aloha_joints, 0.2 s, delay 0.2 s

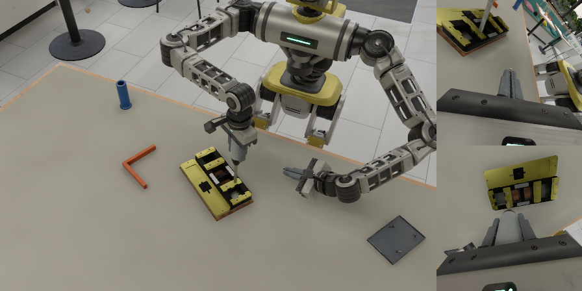R joints 92 20 -89 89 -88 92 -81, 456 -42 942, 0 0 -100, -49 -87 0, 38. L joints 48 49 -66 90 -51 69 -64, 383 103 852, -29 -85 -45, -91 11 40, 2. Torso joints 379. Base. Camera 1163 249 1799, -61 -30 -74, -45 89 0
[0.841, 0.861, -1.158, 1.577, -0.891, 1.211, -1.119, 0.02, 1.603, 0.346, -1.556, 1.559, -1.541, 1.599, -1.413, 0.34, 0.379, 0.000, 0.000, 0.000]

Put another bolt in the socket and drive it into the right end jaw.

[0.711, 0.617, -1.037, 1.446, -0.790, 1.218, -1.580, 0.00, 1.591, 0.349, -1.562, 1.560, -1.549, 1.585, -1.406, 0.25, 0.379, 0.000, 0.000, 0.000]
